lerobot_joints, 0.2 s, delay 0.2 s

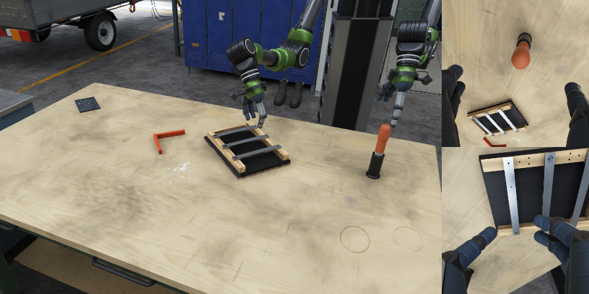R joints 38 27 85 37 -98 126, 543 -499 185, -10 9 -99, -88 -48 4, 48, tips 0 -33 145, 12 32 146, -12 32 147. L joints -30 32 90 -9 -89 -154, 592 -84 258, -12 -11 -99, 99 -8 -12, 126, tips 0 75 146, 12 -74 146, -12 -74 147. Torso joints 658. Base. Camera 1652 -552 764, -85 -5 -53, -6 100 0
{"right_j1.pos": 38.4, "right_j2.pos": 26.5, "right_j3.pos": 85.0, "right_j4.pos": 37.3, "right_j5.pos": -98.1, "right_j6.pos": 125.9, "right_grip.pos": 38, "right_thumb_x.pos": 0.0, "right_thumb_y.pos": -33.0, "right_thumb_z.pos": 145.4, "right_index_x.pos": 11.5, "right_index_y.pos": 31.5, "right_index_z.pos": 146.3, "right_middle_x.pos": -11.5, "right_middle_y.pos": 31.7, "right_middle_z.pos": 146.5, "left_j1.pos": -30.3, "left_j2.pos": 31.7, "left_j3.pos": 90.0, "left_j4.pos": -9.1, "left_j5.pos": -88.7, "left_j6.pos": -154.1, "left_grip.pos": 100, "left_thumb_x.pos": 0.0, "left_thumb_y.pos": 74.9, "left_thumb_z.pos": 145.7, "left_index_x.pos": 11.5, "left_index_y.pos": -73.8, "left_index_z.pos": 146.3, "left_middle_x.pos": -11.5, "left_middle_y.pos": -73.8, "left_middle_z.pos": 146.6, "t1.pos": 657.8, "forward.pos": 0.0, "left.pos": 0.0, "turn_left.pos": 0.0}

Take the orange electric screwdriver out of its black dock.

{"right_j1.pos": 38.3, "right_j2.pos": 26.5, "right_j3.pos": 85.0, "right_j4.pos": 37.4, "right_j5.pos": -98.1, "right_j6.pos": 125.9, "right_grip.pos": 38, "right_thumb_x.pos": 0.0, "right_thumb_y.pos": -33.2, "right_thumb_z.pos": 145.4, "right_index_x.pos": 11.5, "right_index_y.pos": 31.8, "right_index_z.pos": 146.2, "right_middle_x.pos": -11.5, "right_middle_y.pos": 31.9, "right_middle_z.pos": 146.5, "left_j1.pos": -33.5, "left_j2.pos": 30.7, "left_j3.pos": 89.1, "left_j4.pos": -16.9, "left_j5.pos": -83.2, "left_j6.pos": -156.7, "left_grip.pos": 100, "left_thumb_x.pos": 0.0, "left_thumb_y.pos": 74.3, "left_thumb_z.pos": 145.1, "left_index_x.pos": 11.5, "left_index_y.pos": -73.8, "left_index_z.pos": 146.3, "left_middle_x.pos": -11.5, "left_middle_y.pos": -73.4, "left_middle_z.pos": 146.3, "t1.pos": 657.8, "forward.pos": 0.0, "left.pos": 0.0, "turn_left.pos": 0.0}
